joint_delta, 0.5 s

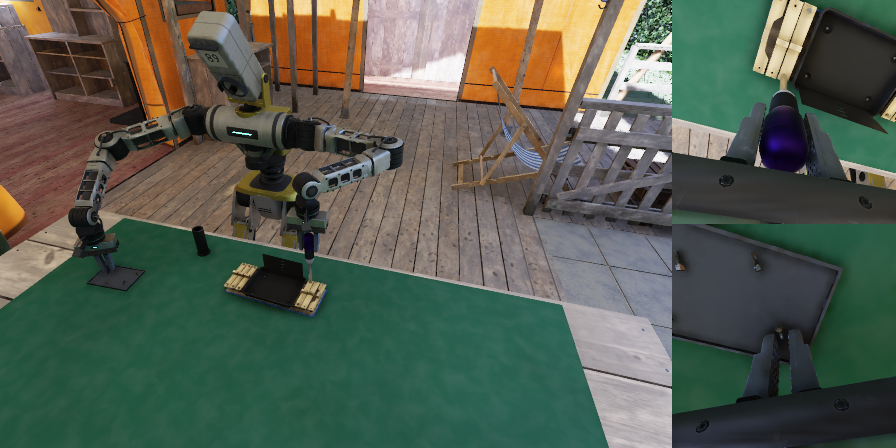R joints 76 50 -103 71 -91 65 -12, 498 -357 17, 0 0 -100, 56 -83 0, 11. L joints 103 78 -107 120 -90 85 48, 357 331 181, 0 1 -100, 10 -99 -1, 35. Torso joints 409. Base. Camera 1111 639 852, -78 -23 -59, -30 95 2

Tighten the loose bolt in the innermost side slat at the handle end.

L506503510502509513527465 B500500500
